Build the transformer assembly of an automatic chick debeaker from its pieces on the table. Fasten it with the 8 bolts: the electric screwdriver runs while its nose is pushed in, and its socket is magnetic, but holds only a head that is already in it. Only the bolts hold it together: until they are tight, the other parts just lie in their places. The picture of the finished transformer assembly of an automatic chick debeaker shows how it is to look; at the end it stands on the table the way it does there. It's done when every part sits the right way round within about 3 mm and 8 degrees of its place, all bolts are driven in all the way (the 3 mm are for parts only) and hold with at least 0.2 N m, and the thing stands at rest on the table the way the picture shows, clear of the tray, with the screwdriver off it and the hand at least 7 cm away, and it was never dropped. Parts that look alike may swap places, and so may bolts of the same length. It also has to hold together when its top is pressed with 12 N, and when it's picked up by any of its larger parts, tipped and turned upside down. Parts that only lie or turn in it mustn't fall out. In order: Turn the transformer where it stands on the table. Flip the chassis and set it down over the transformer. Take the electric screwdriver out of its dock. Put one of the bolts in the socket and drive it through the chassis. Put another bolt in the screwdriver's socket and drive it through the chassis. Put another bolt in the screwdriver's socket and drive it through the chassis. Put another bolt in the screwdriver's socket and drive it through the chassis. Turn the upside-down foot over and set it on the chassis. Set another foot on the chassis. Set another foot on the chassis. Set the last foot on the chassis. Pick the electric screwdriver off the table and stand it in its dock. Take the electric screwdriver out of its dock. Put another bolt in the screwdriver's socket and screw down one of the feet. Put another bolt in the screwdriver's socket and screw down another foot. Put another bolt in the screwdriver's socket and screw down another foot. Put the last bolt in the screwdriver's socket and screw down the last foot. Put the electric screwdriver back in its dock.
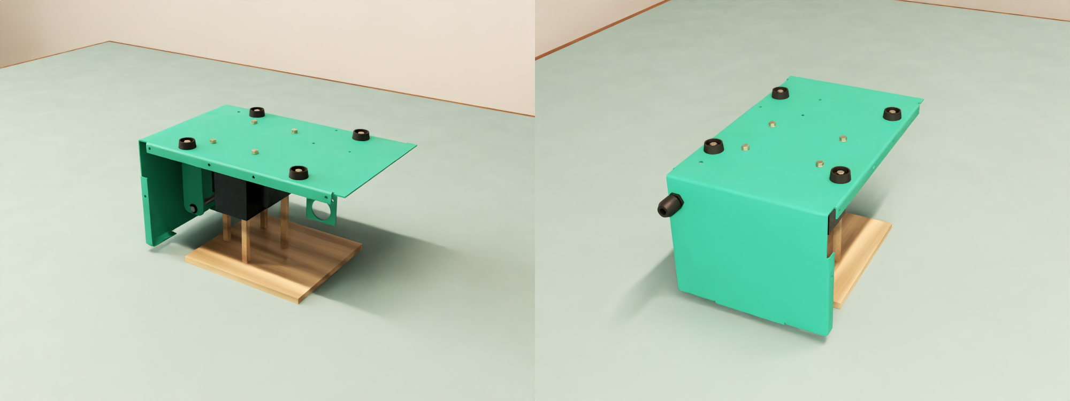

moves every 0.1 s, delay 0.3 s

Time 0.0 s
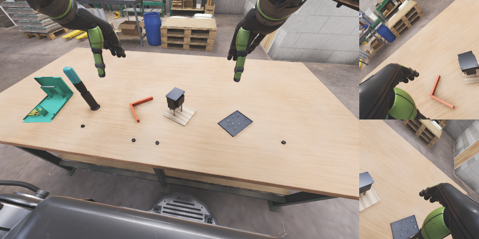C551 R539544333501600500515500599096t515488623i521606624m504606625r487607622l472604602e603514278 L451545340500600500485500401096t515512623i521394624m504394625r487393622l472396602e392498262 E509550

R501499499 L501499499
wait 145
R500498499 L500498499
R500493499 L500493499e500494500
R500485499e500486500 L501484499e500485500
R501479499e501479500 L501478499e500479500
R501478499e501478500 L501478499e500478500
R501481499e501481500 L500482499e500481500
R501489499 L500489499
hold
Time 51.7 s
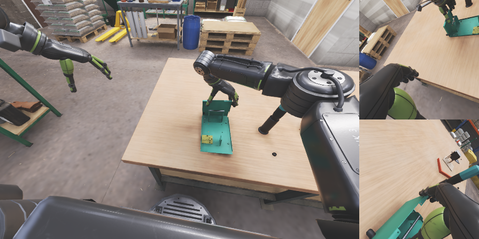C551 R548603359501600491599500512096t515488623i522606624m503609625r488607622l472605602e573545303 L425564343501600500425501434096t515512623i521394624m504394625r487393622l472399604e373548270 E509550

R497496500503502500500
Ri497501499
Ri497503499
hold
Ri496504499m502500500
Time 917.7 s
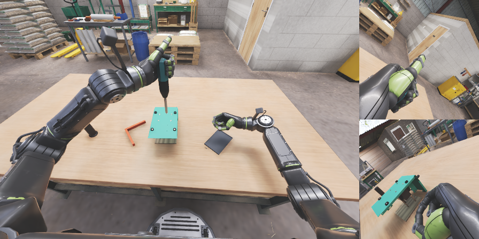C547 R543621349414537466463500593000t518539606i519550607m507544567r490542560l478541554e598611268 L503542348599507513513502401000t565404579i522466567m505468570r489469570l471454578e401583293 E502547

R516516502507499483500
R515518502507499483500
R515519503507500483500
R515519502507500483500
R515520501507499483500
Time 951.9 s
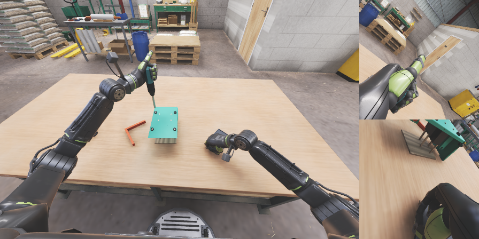C547 R543652333500600501428500569000t517540606i519551607m506544568r490541560l478540554e608607258 L483562380596507528527501404000t565404579i523467566m505468569r489470569l471455578e405596288 E502547

hold
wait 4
R501499500
R502498501
R504498503
R505499505
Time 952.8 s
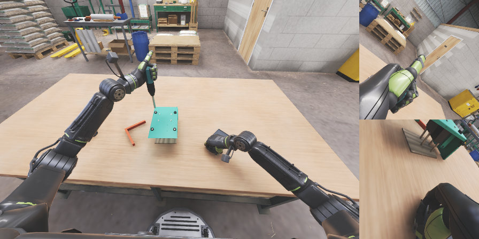C547 R543653333500600501428500569000t517540606i519551607m506544568r490541560l478540554e608607258 L483562380596507527527501404000t565404579i523467566m505468569r489470569l471455578e405596288 E502547

R507499506
R509499508
R512500510
R514500512
R515500513
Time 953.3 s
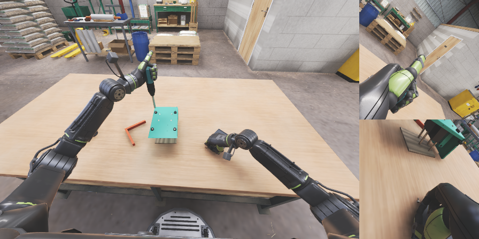C547 R545653335500600500428500569000t519540606i519551607m506544568r490541560l478540554e609607259 L483562380596507528527501404000t565404579i523467566m505468569r489470569l471455578e405596289 E502547

R514500512
R512500510
R510500508
R508500505 L501498499
hold
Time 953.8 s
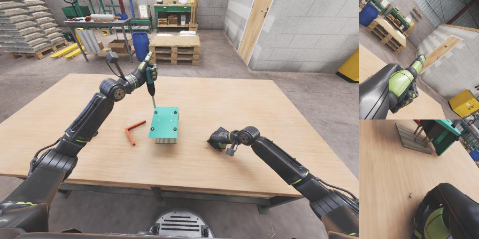C547 R549653339500600500428500569000t519540606i519550607m506544568r490541560l478540554e609606261 L483562380596507527527501404000t565404579i523467566m505468569r489470569l471455578e405596289 E502547

hold
hold
hold
hold
hold
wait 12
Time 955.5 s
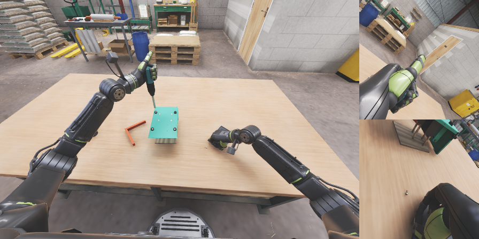C547 R550653340500600500428500569000t519540606i519550607m506544568r490541560l478540554e609605261 L483562380596507527527501404000t565404579i523467566m505468569r489470569l471455578e405596288 E502547

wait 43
R503500500
R502499499
R500498498
R499495497500499500500t499502499i500499499
R498491496500498501500t499498500i499504500m500500502r500500502l500500502
R497488497500496501500t500494501i499509500m500499504
R497487499499492501500t500493501i499509500m500499504l501498503
R498489501498488501500m500499504r500500502l501498503
R498492502497485502500t500498500m500500502r500500502
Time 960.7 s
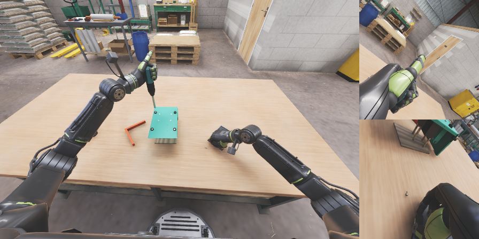C547 R550651339500600501427499568000t517539606i519552607m506544568r490541560l478540555e609605261 L483562380596507527527501404000t565404579i523467566m505468569r489470569l471455578e405596288 E502547

R497494502496483502500m500501502r500500502l500500502
R496495502496482502500r500500502
R495495501497482502500r500500502
R495496500497482502500
R495497499496482501500r500499501
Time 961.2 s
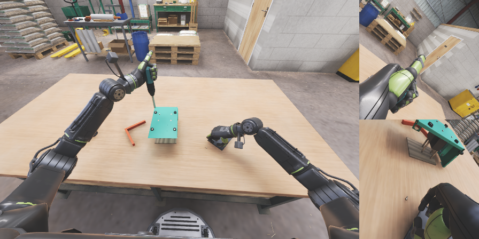C547 R548646340497600496413500550004t517533607i518561607m506543573r490541564l479538559e608602267 L483562380596507528528501404000t565404579i523467566m505468569r489470569l471455578e405596288 E502547

R494497499496482501500
R493497499496482500500
R493497499496482500500
R494497499496483500500
R494498499496483500500
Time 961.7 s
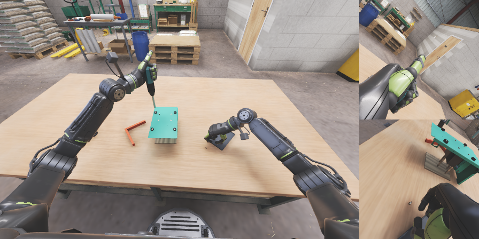C547 R545645340497599488402499517004t517533607i518561607m506544574r490540566l479539559e601600277 L483562380596507528527501404000t565404579i523467566m505468569r489470569l471455578e405596288 E502547

R494498499496482499500
R494498498496482499500
R493498498497482499500
R493498499497482499500
R494498499496482498500
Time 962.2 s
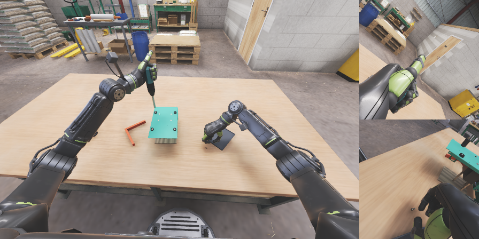C547 R542644340503598480401499484004t517533607i518561607m506544574r490540566l479539559e591597288 L483562380596507528527501404000t565404579i523467566m505468569r489470569l471455578e405596288 E502547

R494499498496482498500
R494499498497482498500
R493499498497483497500e473486515
R494499498497484497500
R495499498498485498500e477486511
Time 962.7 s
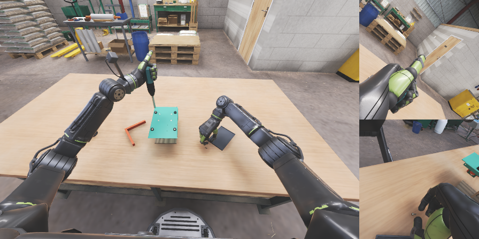C547 R539644339512596476413499451004t517533607i518561607m506544574r490540566l479539559e578592297 L483562380596507528527501404000t565404579i523467566m505468569r489470569l471455578e405596288 E502547

R497499498499489499500
R498499498499493499500
R500499498499496499500e490493504
R500499498
hold
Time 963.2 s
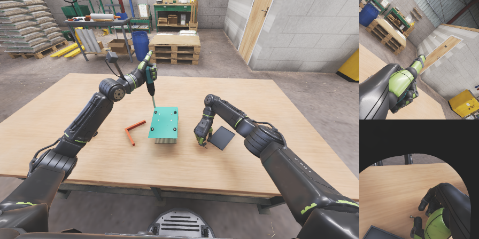C547 R537644339523594477430499429004t517533607i518561607m506544574r490540566l479539559e567585303 L483562380596507527527501404000t565404579i523467566m505468569r489470569l471455578e405596288 E502547

hold
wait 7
R501500498
R501504497
R500509495
R500512494501500500500
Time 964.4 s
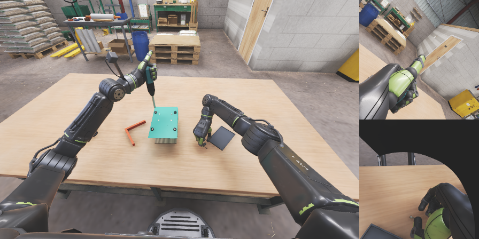C547 R536644339525594477433499426004t517533607i518561607m506544574r490540566l479539559e565584304 L483562380596507527527501404000t565404579i523467566m505468569r489470569l471455578e405596288 E502547

R500513495
R500513496
R500509496
R501504497
R501502498
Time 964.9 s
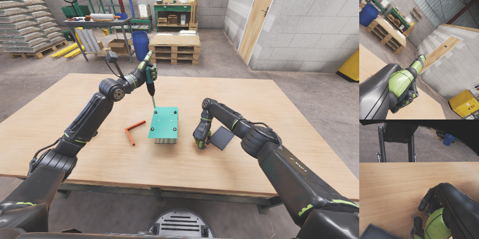C547 R536650338525594477432500426004t517533607i518561607m506544574r490540566l479539559e565587303 L483562380596507527527501404000t565404579i523467566m505468569r489470569l471455578e405596288 E502547

hold
hold
hold
hold
hold
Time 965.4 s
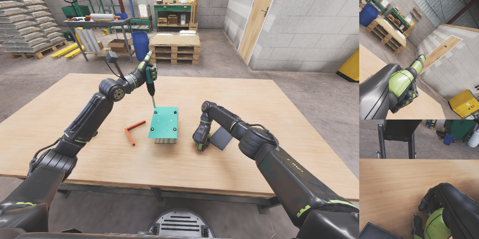C547 R536653337525594477432500426004t517533607i518561607m506544574r490540566l479539559e563588303 L483562380596507527527501404000t565404579i523467566m505468569r489470569l471455578e405596288 E502547

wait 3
R500500499
R500501499
R501502498
R501502498
R501502498
Rt500502501i500498501
R501501497t499504501i500496501
hold
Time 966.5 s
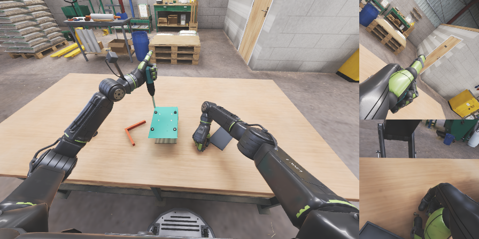C547 R536654338525594477432500426004t518533606i518561607m506544574r490540566l479539559e562588303 L483562380596507527527501404000t565404579i523467566m505468569r489470569l471455578e405596288 E502547

R502501498i501495500
R502500498t500502500i501495500
Ri501495500
Rt500502500i500496500
Rt500502500i500497500
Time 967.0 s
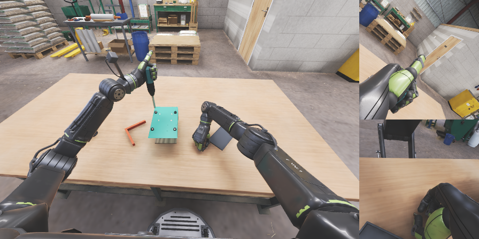C547 R536654338525594477432500426000t518537606i519557608m506544574r490540566l479539559e562588303 L483562380596507527527501404000t565404579i523467566m505468569r489470569l471455578e405596288 E502547

Rt500503500
R501501498t500501500
Rt500501499i500498499
R501500498t500503498i501496497m500500497r500500497l501501498
hold
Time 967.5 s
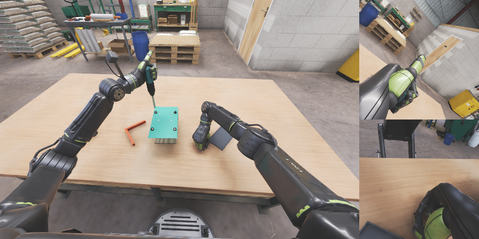C547 R536654337525594477432500426000t518539606i519552608m506544574r490540566l479539559e562588303 L483562380596507527527501404000t565404579i523467566m505468569r489470569l471455578e405596288 E502547

Rt500504498i501496498m500500497r500500497l501500497
Rm500500497r500500497l500500498
Rm500500497l500500498
Rm500500497r500500497l500500498
Rm500500497r500500497l500501498e489514493
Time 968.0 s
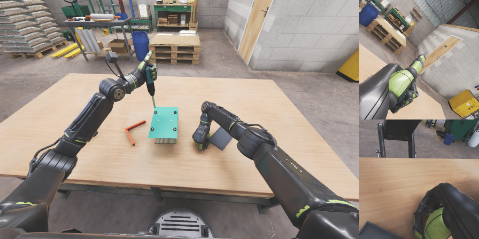C547 R536654337525594477432500426000t518539606i520552608m506544571r490540563l479539557e562588303 L483562380596507527527501404000t565404579i523467566m505468569r489470569l471455578e405596288 E502547

Rm500500497l500501498
Rt500503498m500500497r500501498l500501498
R501499497m500501498
R502497497t500503499i500497498m500501500r500502499
R502494498
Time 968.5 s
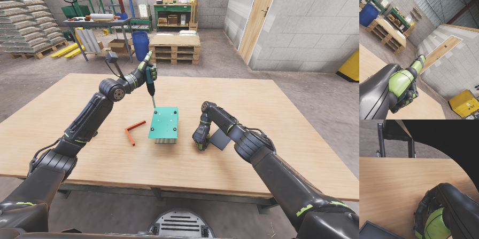C547 R536654338524594477432500426000t518539606i520552608m506544566r490540559l479540554e560591301 L483562380596507527527501404000t565404579i523467566m505468569r489470569l471455578e405596288 E502547

R501491499m500500501r500501500l500500501
R500488498r500500501e506495502
R500487498t501502499m500499501
R501488498
R501490498m500500501e505494503
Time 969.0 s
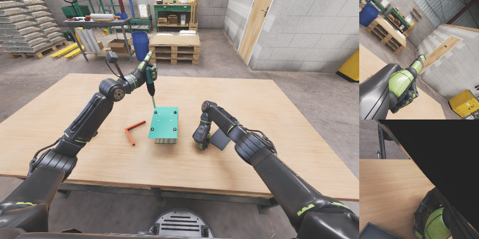C547 R536652337525594477432500426000t517539606i519552608m506545565r490542558l478541553e561592301 L483562380596507527527501404000t565404579i523467566m505468569r489470569l471455578e405596288 E502547

R501492498t500502499
R501495499r500500501
Rm500500501
hold
hold
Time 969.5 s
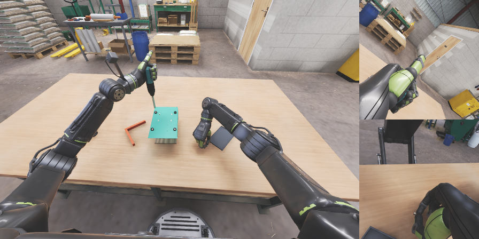C547 R536647337525594477433500426000t518539606i519552608m507544566r490542559l478541553e566590302 L483562380596507527527501404000t565404579i523467566m505468569r489470569l471455578e405596288 E502547

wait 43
R501500498
R500503499
R500506499e495496503
R500509498
R502510498
R501510498
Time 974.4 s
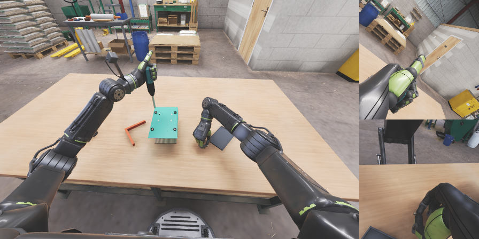C547 R536648337525594477432500426000t518539606i519552608m507544567r490541560l478541554e565590302 L483562380596507527527501404000t565404579i523467566m505468569r489470569l471455578e405596288 E502547

R500507499
R500504499
R501501499
hold
hold
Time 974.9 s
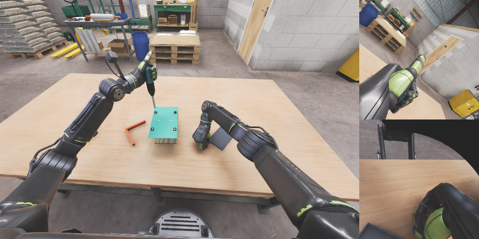C547 R536653337525594477432500426000t518539606i519552608m507544567r490541560l478541554e562589302 L483562380596507527527501404000t565404579i523467566m505468569r489470569l471455578e405596288 E502547

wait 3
Rt500501499i500499499
Rt500501500i500499500
Rt500498500i500502500
Rt500496500i499504500
Rt500492501i499509500m500500502r500500501l500500501
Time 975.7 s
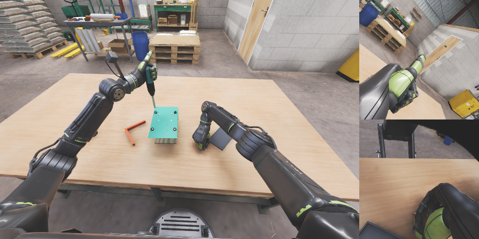C547 R536653337525594477432500426000t518539606i519552608m507544567r490541560l478541554e562589302 L483562380596507527527501404000t565404579i523467566m505468569r489470569l471455578e405596288 E502547

Rt500496500m500499503r500499503l501498503
Rm500500505r500498503
Rm500500505r500498503l501498503
Rm500500502r500500502l500500502
Rm500500502r500500502
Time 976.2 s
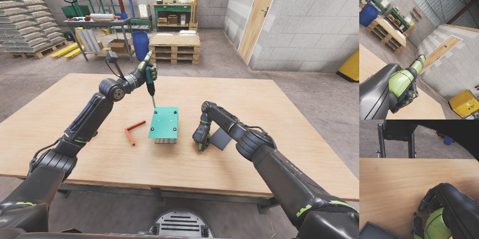C547 R536653337525594477432500426004t518533606i518560608m507543569r490541562l479539556e562589302 L483562380596507527527501404000t565404579i523467566m505468569r489470569l471455578e405596288 E502547

Rr500500502l500500501
Rr500500502l500500501
Rl500500501
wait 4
R501498498
R501497498
R501494498
R501489498
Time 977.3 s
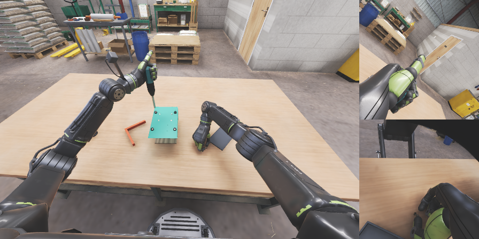C547 R536653337525594477432500426004t518533606i518561608m507543574r490540566l479539559e562589302 L483562380596507527527501404000t565404579i523467566m505468569r489470569l471455578e405596288 E502547

R500484499e506493503
R500482500
R500483500e504489504
R500486499
R500490499
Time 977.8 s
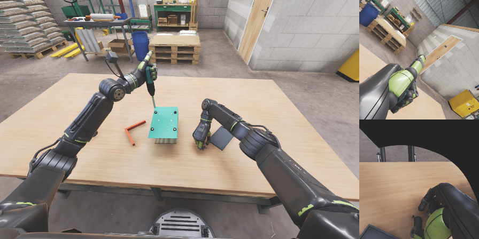C547 R536649338525594477433500426004t518533606i518561608m507543574r490540566l479539559e564588302 L483562380596507527527501404000t565404579i523467566m505468569r489470569l471455578e405596288 E502547

hold
hold
hold
hold
hold
